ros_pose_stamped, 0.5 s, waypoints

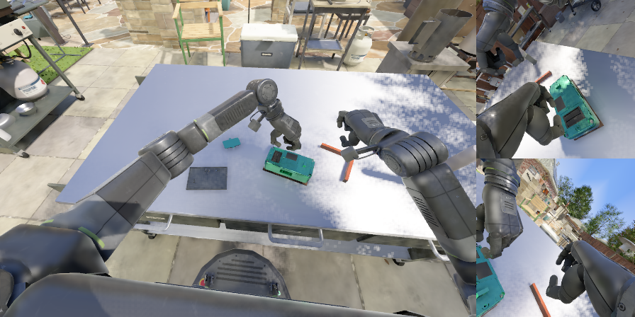R 511 -268 185, 46 0 -89, 87 21 45, 12, tips 17 27 107, 17 66 108, 6 43 74, -10 40 66, -21 39 59. L 507 -110 98, 7 -2 -100, 30 95 1, 8, tips 17 -31 107, 18 -64 108, 6 -43 74, -10 -40 66, -21 -39 60. Base. Head 6 51. Camera 98 5 587, 58 7 -81, 10 -99 -1
right_pose: {position: {x: 0.5113, y: -0.2681, z: 0.1854}, orientation: {x: 0.610, y: 0.755, z: 0.151, w: 0.185}}
right_gripper: {position: 0.0125}
right_thumb: {thumb_x: 0.0171, thumb_y: 0.0274, thumb_z: 0.1065}
right_index: {index_x: 0.0174, index_y: 0.0664, index_z: 0.1077}
right_middle: {middle_x: 0.0061, middle_y: 0.0434, middle_z: 0.0741}
right_ring: {ring_x: -0.0098, ring_y: 0.0402, ring_z: 0.0661}
right_little: {little_x: -0.0211, little_y: 0.0394, little_z: 0.0593}
left_pose: {position: {x: 0.5072, y: -0.1101, z: 0.0978}, orientation: {x: 0.153, y: 0.988, z: -0.003, w: 0.037}}
left_gripper: {position: 0.0081}
left_thumb: {thumb_x: 0.0172, thumb_y: -0.0306, thumb_z: 0.1067}
left_index: {index_x: 0.0175, index_y: -0.0641, index_z: 0.1081}
left_middle: {middle_x: 0.0059, middle_y: -0.0434, middle_z: 0.0741}
left_ring: {ring_x: -0.0103, ring_y: -0.0402, ring_z: 0.0658}
left_little: {little_x: -0.0211, little_y: -0.0395, little_z: 0.0595}
base: {forward: 0.0000, left: 0.0000, turn_left: 0.000}
head: {pan: 0.102, tilt: 0.889}

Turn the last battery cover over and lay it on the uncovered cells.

right_gripper: {position: 0.0124}
right_thumb: {thumb_x: 0.0170, thumb_y: 0.0267, thumb_z: 0.1066}
right_index: {index_x: 0.0176, index_y: 0.0662, index_z: 0.1076}
right_middle: {middle_x: 0.0066, middle_y: 0.0435, middle_z: 0.0744}
right_ring: {ring_x: -0.0098, ring_y: 0.0406, ring_z: 0.0658}
right_little: {little_x: -0.0209, little_y: 0.0395, little_z: 0.0594}
left_pose: {position: {x: 0.5092, y: -0.1034, z: 0.0971}, orientation: {x: 0.123, y: 0.992, z: -0.001, w: 0.036}}
left_gripper: {position: 0.0277}
left_thumb: {thumb_x: 0.0161, thumb_y: -0.0167, thumb_z: 0.1082}
left_index: {index_x: 0.0154, index_y: -0.0780, index_z: 0.1081}
left_middle: {middle_x: 0.0057, middle_y: -0.0438, middle_z: 0.0738}
left_ring: {ring_x: -0.0104, ring_y: -0.0401, ring_z: 0.0658}
left_little: {little_x: -0.0207, little_y: -0.0395, little_z: 0.0595}
head: {pan: 0.100, tilt: 0.889}
